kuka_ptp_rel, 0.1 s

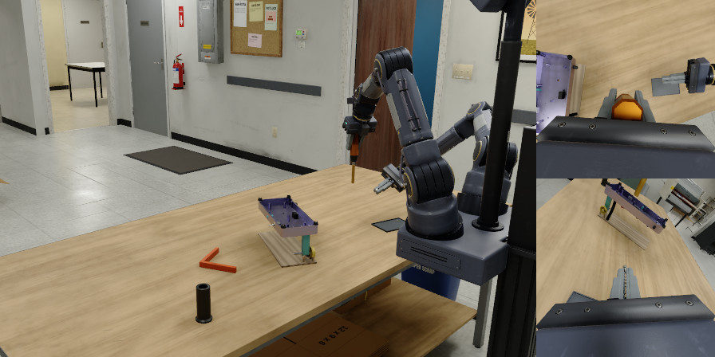R joints 52 61 31 84 22 54 19, 519 -228 154, 23 88 -41, 86 1 51, 2. L joints -39 39 -6 86 -24 45 23, 527 -63 359, 37 -17 -91, -41 -91 1, 29. Torso joints 595. Base. Camera -645 1482 793, 70 -66 -28, -69 -73 1

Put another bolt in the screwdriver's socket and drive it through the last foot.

R: PTP_REL {A1 -0.17, A2 1.11, A3 -0.14, A4 -0.97, A5 2.85, A6 2.11, A7 4.63}
R: GRIP(2.8)
L: PTP_REL {A1 -0.62, A2 2.54, A3 0.82, A4 -4.23, A5 0.65, A6 1.89, A7 -0.14}
L: GRIP(0.3)
